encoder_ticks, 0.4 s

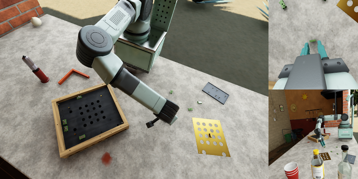R joints 2 87 63 97 -63 55 -77, 300 317 34, -37 16 -91, 38 93 1, 31. Camera 604 231 644, -51 -19 -84, -44 89 6
2072,3033,2767,3153,1327,2671,1167,31

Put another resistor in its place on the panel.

2071,3047,2768,3148,1314,2674,1165,30
